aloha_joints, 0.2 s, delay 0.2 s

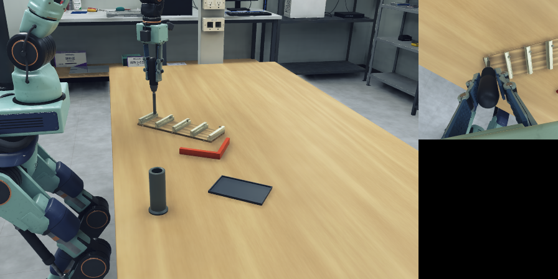R joints 13 25 53 113 -25 53 4, 396 217 933, 0 1 -100, 75 -67 -1, 32. Torso joints 305. Base. Camera 250 -1295 1330, 21 89 -40, 97 -22 2
[0.228, 0.438, 0.921, 1.981, -0.429, 0.931, 0.068, 0.23, 0.305, 0.000, 0.000, 0.000]

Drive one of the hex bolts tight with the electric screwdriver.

[0.222, 0.442, 0.914, 1.989, -0.440, 0.919, 0.076, 0.00, 0.305, 0.000, 0.000, 0.000]
